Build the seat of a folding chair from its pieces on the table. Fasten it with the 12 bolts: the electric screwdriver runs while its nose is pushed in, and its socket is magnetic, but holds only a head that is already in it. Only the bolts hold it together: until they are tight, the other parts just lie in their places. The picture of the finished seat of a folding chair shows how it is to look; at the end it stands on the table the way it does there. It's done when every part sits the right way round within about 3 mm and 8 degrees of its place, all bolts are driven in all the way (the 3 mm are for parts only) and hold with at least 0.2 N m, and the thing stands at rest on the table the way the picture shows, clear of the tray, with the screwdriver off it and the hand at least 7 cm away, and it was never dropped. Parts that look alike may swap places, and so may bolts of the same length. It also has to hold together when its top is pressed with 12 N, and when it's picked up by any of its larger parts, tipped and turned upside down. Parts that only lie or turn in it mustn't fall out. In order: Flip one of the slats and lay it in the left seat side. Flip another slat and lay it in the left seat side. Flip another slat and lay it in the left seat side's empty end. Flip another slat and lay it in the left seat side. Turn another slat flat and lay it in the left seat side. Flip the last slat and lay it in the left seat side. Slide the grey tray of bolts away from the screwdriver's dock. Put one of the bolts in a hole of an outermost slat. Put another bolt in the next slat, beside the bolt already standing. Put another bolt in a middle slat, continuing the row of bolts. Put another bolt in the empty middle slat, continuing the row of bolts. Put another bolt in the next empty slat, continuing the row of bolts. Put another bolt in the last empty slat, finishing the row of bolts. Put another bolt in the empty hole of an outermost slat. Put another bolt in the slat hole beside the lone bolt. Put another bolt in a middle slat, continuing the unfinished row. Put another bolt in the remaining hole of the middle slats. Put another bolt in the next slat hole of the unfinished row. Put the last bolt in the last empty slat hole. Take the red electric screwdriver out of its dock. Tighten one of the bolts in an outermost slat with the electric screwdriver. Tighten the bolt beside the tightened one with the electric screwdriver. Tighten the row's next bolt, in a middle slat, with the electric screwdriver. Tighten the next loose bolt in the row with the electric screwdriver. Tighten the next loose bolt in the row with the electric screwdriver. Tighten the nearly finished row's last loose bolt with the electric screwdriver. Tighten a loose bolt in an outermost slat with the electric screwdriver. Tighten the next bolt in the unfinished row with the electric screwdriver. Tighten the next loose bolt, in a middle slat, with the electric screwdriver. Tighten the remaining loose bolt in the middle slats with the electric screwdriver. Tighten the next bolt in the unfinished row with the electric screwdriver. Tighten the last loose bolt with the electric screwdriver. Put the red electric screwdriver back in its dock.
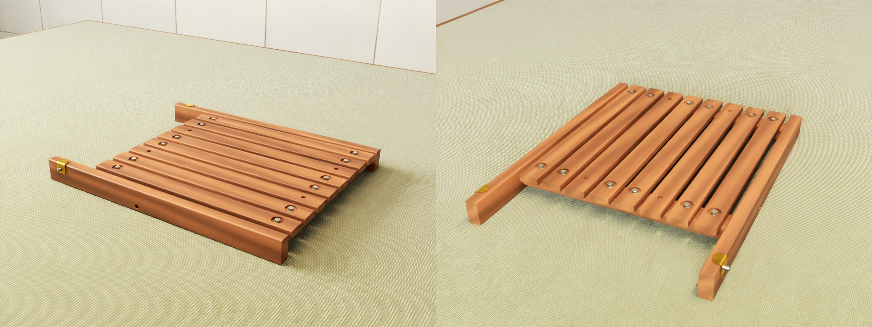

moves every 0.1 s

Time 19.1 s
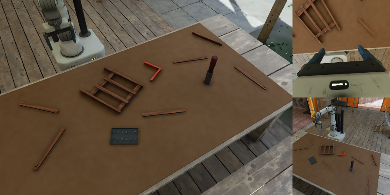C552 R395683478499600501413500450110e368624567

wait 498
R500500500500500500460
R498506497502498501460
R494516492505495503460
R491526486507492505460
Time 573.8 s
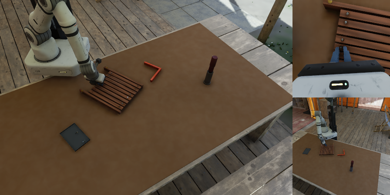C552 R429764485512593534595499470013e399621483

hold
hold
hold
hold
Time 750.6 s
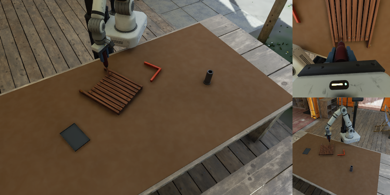C552 R440724498503600505445506417034e455603561

R508498512494500504500
R504499505
hold
hold
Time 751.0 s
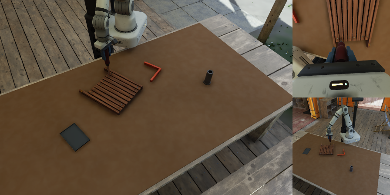C552 R442724501499600500445500417034e457601567

hold
hold
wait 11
R499500501
R496502502
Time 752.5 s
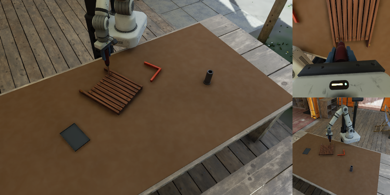C552 R442724502499600500445500417034e457601566

R495504502
R497505501
R499505501
R500504500
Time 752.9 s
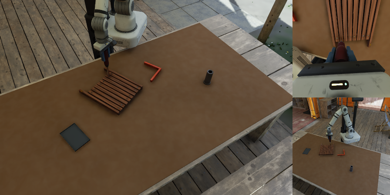C552 R441727502500600500445500417034e456601565

R500503500
R500503500
R500503500
R500504500
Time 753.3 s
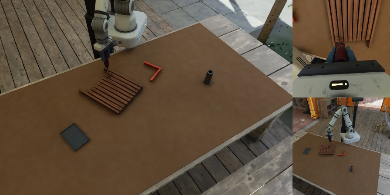C552 R441728502500600500445500417034e456602564

R500505500
R500506500
R500506500
R500506500
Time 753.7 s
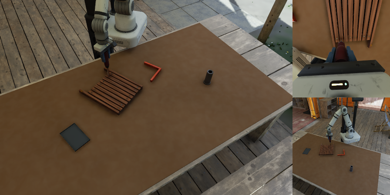C552 R441729502500600500445500417034e456602563

hold
hold
hold
hold
